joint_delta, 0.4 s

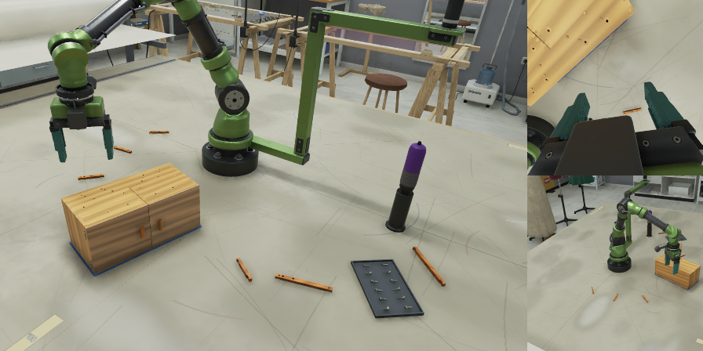R joints 45 23 40 98 -39 77 -68, 402 -103 923, -1 -1 -100, 72 -69 0, 85. Camera 879 607 1348, -75 -42 -51, -52 85 6

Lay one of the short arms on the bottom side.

R555434461592605406676504
